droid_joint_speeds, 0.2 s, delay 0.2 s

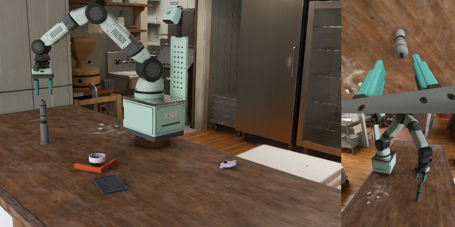R joints 21 37 -24 94 18 53 71, 411 -343 261, 0 0 -100, 84 -54 0, 52. Camera 1214 1442 597, -66 -71 -23, -74 68 1

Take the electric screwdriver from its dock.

[0.02, 0.15, 0.04, -0.06, 0.06, -0.09, 0.00, 0.45]
